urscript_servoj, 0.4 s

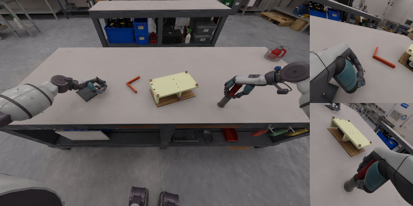R joints 61 66 -31 100 94 -62 -35, 694 -394 121, 3 6 -100, 60 79 6, 24, tips 21 35 153, 34 79 155, 9 79 154. L joints 44 69 -29 87 124 -41 -7, 689 447 34, -4 -75 -66, -100 3 3, 0, tips 24 -49 133, 28 -64 135, 9 -55 82. Torso joints 417. Base. Head 8 54. Camera 215 11 600, 58 8 -81, 14 -99 0
servoj([1.0563, 1.1589, -0.5372, 1.7519, 1.6321, -1.0870, -0.6154]) # right
rq_move(204) # right
set_thumb([0.021, 0.035, 0.153]) # right
set_index([0.034, 0.079, 0.155]) # right
set_middle([0.009, 0.079, 0.154]) # right
servoj([0.7687, 1.2019, -0.5145, 1.5175, 2.1645, -0.7198, -0.1263]) # left
rq_move(255) # left
set_thumb([0.024, -0.049, 0.133]) # left
set_index([0.028, -0.064, 0.135]) # left
set_middle([0.009, -0.055, 0.082]) # left
set_torso([0.417])
set_base([0.000, 0.000, 0.0000])
set_head([0.1402, 0.9424])

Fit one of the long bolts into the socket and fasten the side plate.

servoj([1.0748, 1.1681, -0.5299, 1.7656, 1.6365, -1.1094, -0.5956]) # right
rq_move(236) # right
set_thumb([0.025, 0.061, 0.145]) # right
set_index([0.032, 0.063, 0.150]) # right
set_middle([0.008, 0.068, 0.149]) # right
servoj([0.7660, 1.2030, -0.5124, 1.5189, 2.1670, -0.7197, -0.1287]) # left
set_thumb([0.025, -0.051, 0.131]) # left
set_index([0.029, -0.062, 0.134]) # left
set_head([0.1375, 0.9424])
